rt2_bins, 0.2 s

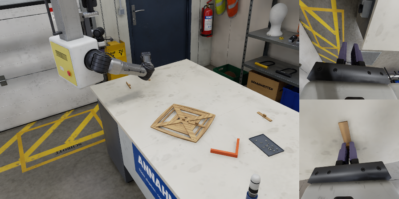R 594 26 17, 0 0 -100, -89 45 0, 7. L 380 340 209, 0 0 -100, -34 -94 0, 16. Base. Camera -618 -1428 896, 55 66 -51, 74 -67 -6

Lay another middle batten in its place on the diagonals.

0 128 128 130 128 128 128 255 128 128 128 128 128 128 212 128 128 128
